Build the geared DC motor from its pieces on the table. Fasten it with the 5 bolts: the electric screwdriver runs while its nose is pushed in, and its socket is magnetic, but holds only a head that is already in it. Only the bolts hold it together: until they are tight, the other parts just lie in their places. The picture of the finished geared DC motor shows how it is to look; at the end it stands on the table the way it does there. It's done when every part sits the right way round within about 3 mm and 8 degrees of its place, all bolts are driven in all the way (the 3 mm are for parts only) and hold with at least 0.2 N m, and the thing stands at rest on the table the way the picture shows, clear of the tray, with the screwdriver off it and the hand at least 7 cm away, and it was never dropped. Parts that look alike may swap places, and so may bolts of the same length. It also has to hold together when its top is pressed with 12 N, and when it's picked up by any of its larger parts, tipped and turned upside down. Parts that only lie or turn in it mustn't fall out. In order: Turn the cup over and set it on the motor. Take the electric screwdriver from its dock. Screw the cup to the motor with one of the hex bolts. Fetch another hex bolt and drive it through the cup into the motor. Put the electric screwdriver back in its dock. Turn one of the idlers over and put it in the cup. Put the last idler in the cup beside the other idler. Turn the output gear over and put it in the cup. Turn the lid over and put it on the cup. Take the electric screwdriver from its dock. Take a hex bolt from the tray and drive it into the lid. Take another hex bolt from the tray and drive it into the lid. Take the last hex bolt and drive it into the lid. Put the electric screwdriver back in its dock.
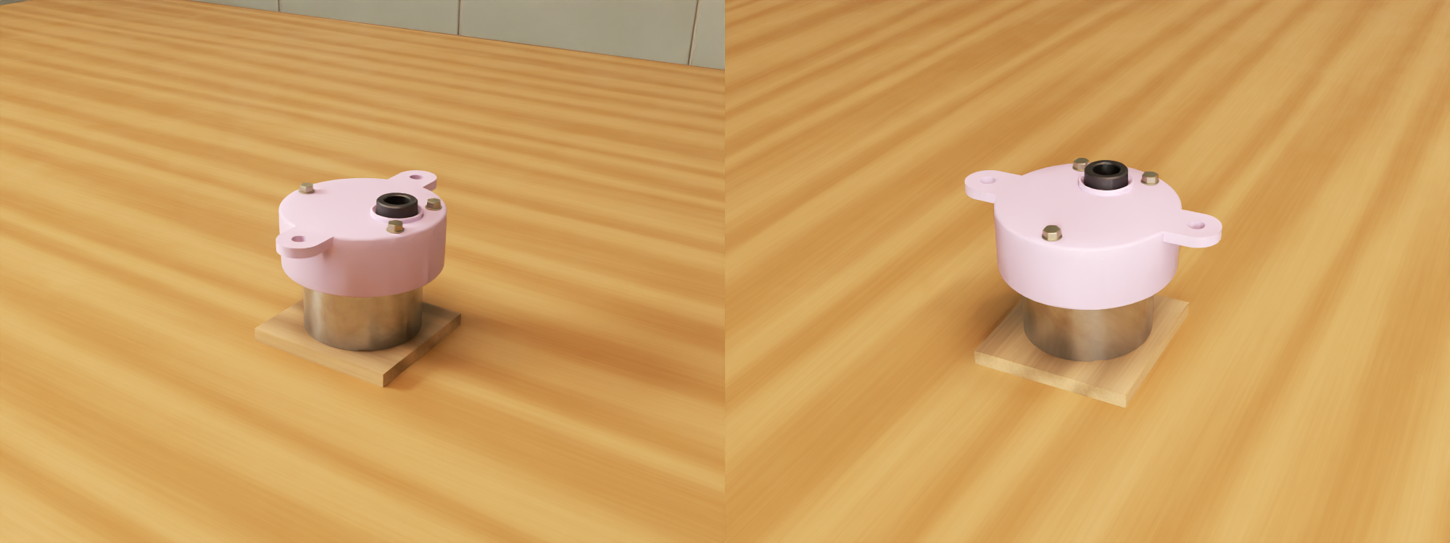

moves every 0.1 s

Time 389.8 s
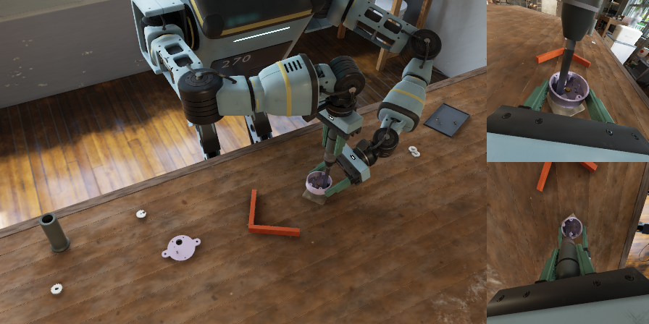C545 R557693451502600501441500581030e479646443 L552729453415534459456499590068e630675537

hold
hold
hold
hold
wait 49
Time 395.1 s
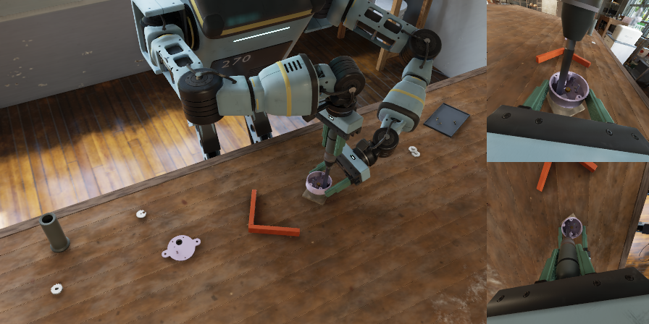C545 R557693451502600501441500581030e479646443 L552729453416534459456499590068e630675537

hold
hold
hold
hold
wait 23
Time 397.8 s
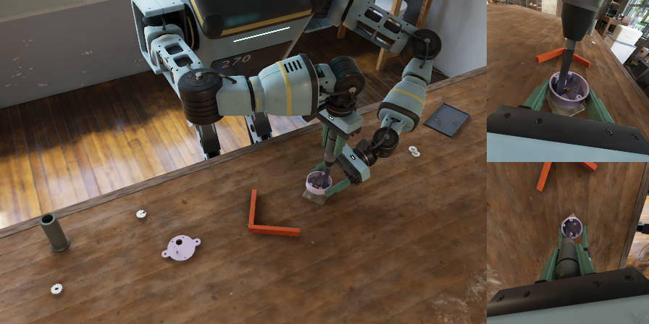C545 R557693451502600501441500581030e479646443 L552729453415534459456499590068e630675537

hold
hold
hold
hold
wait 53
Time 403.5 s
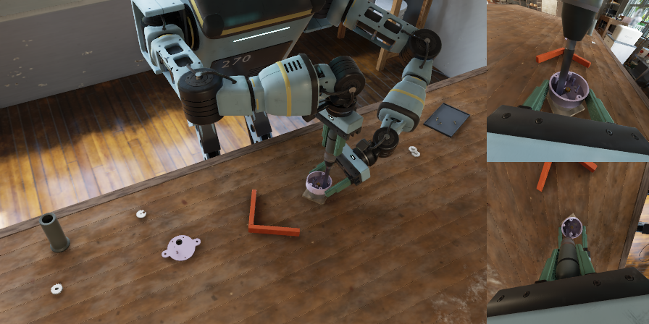C545 R557693451502600501441500581030e479646443 L552729453415534459456499590068e630675537

hold
hold
hold
hold
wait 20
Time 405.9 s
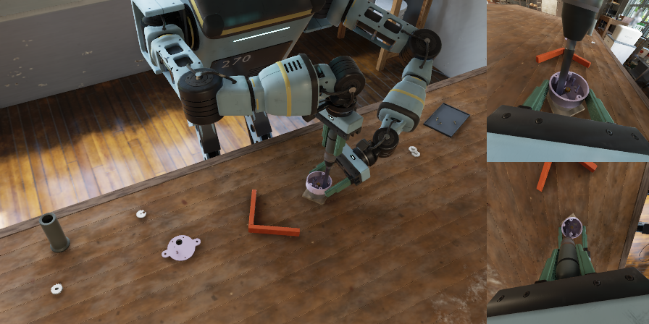C545 R557693451502600501441500581030e479646443 L552729453415534459456499590068e630675537

R500501500
R500496500
R500489500e500491501
R500478500
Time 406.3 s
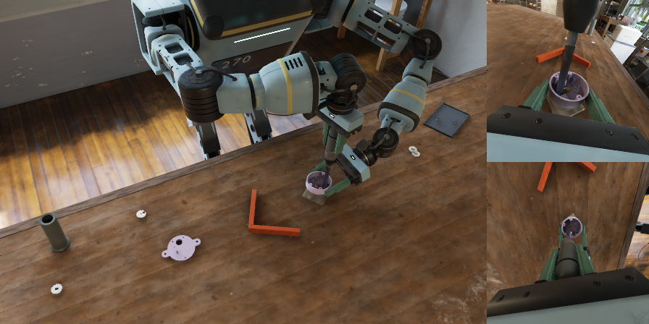C545 R557690451501600502441499581030e479645443 L552729453415534459456499590068e630675537

R497469500
R492467499
R482472496499500500500 L500500500499500500516
R468483493e469490491
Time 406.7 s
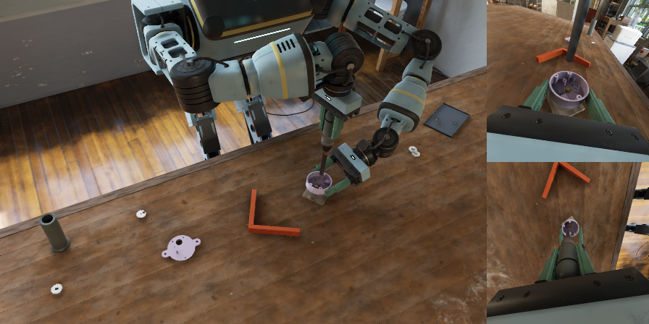C545 R551678450502600501441501581030e476639443 L552729453415534459456499590068e631675537

R457493492499500500500
R452497491498500500500
R452498491498500500500 L503500501
R452497491 L509500504
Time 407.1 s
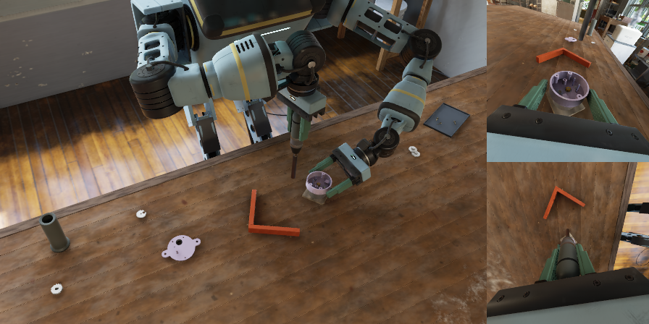C545 R531676446502600498441503581030e457638438 L553729453415534459456500590083e631675537

R452498491499500501500e453500498 L517499509
R452498491498500501500 L527498514e511493519
R452497492498500500500 L534496518501500498500
R452496492498500500500 L535491518502500494500
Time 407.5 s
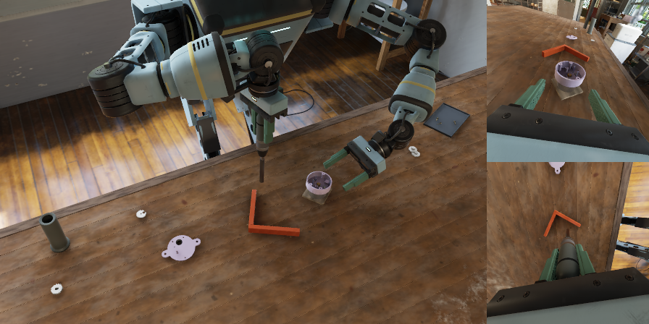C545 R510675442503600495441506581030e436638438 L566728460417536459456500590084e635671545

R452500492499500501500 L530493520505500491500
R452497491498500500500 L524487516506500487500
R452497491498500500500 L518486514508501485500
R452496492 L516486513508501484500
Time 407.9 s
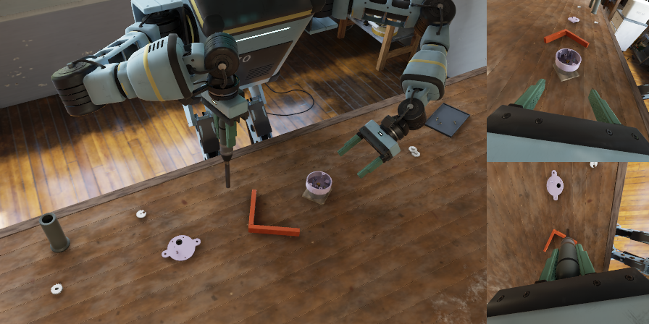C545 R489675438503600493441508580030e416641443 L576722467425555463456500590084e639656550

R453496492498500500500 L516486514508500484500
R453497492 L517487515508500484500e498460505
R453497492498500500500 L517488515508500484500
R453496492 L517489515508500484500e496468505
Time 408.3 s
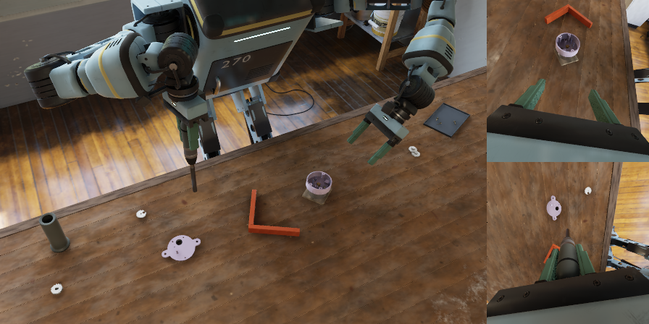C545 R468674434503599490441510580030e397644452 L583717474441575471455500589084e638639552

R452496492498500501500 L516489515508501484500e495473505
R453497492498500501500e468507531 L517491515508501484500e494476504
R453497492498500500500 L517493516508500484500e494479503
R453495492 L517491515508500484500e495480502
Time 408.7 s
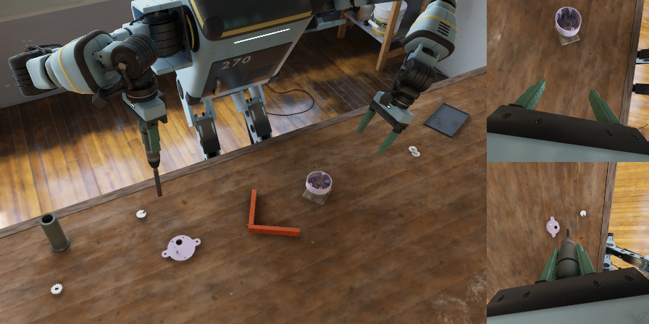C545 R447672430503599487441512580030e383647466 L590713480460590480455500589084e636628555

R453497492498500500500 L517493514508500484500e495484500
R453498492498500501500 L518495514508500484500e495488499
R453497491498500501500 L518495515508500484500e496491500
R453496491498500500500 L518494515508501484500e497492499
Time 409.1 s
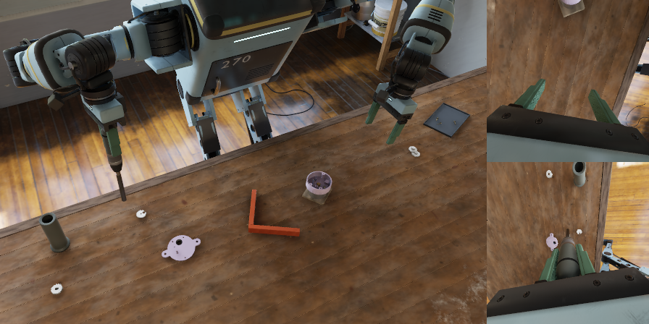C545 R427671426503599485441514579030e373651478 L598711487483598492455500589084e635623556

R452496491498501500500 L517495514507501485500e498495499
R453496491498501500500 L514496512506500487500e499499499
R454497492498500500500e491504521 L510497509505500491500e501502499
R453496492498500500500 L505498504502500495500
